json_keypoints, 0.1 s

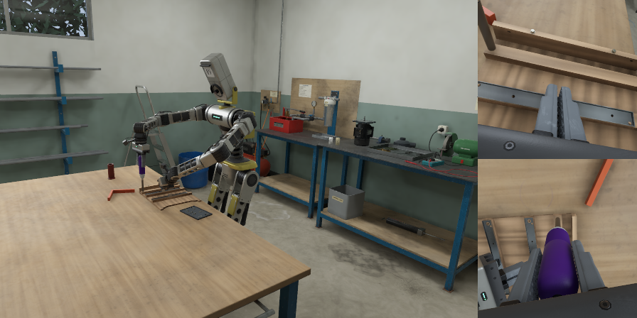R 549 -102 186, 1 0 -100, 18 -98 1, 34. L 447 -39 49, 1 -79 -61, -100 -1 0, 3. Base. Camera 1187 1719 708, -57 -78 -25, -81 58 3
{"right": {"points": [547.1, -101.5, 306.1, 543.8, -75.7, 185.9, 553.2, -128.4, 186.3]}, "left": {"points": [446.4, 55.4, 122.4, 435.7, -39.6, 48.9, 459.2, -39.3, 48.9]}, "base": [0.0, 0.0, 0.000]}

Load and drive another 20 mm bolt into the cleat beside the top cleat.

{"right": {"points": [547.9, -102.2, 308.1, 545.6, -80.9, 188.0, 553.3, -123.9, 188.2]}, "left": {"points": [446.5, 55.9, 120.3, 434.1, -38.9, 46.5, 460.9, -38.6, 46.4]}, "base": [0.1, 0.0, 0.000]}
